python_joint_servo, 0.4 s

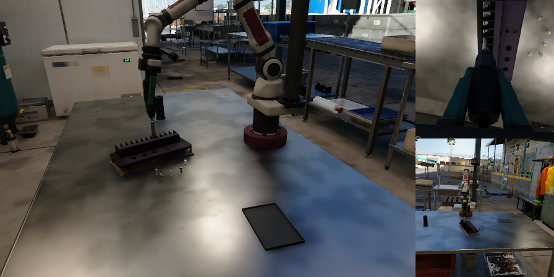R joints 5 21 98 -12 59 -36, 440 -27 208, 18 4 -98, -22 98 0, 33. Camera 518 965 480, -25 -88 -40, -96 29 -2
arm.servo_j([0.092, 0.375, 1.707, -0.204, 1.028, -0.630])
arm.gripper.move(0.033)

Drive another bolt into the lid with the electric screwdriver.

arm.servo_j([0.091, 0.377, 1.721, -0.198, 1.008, -0.624])
arm.gripper.move(0.000)
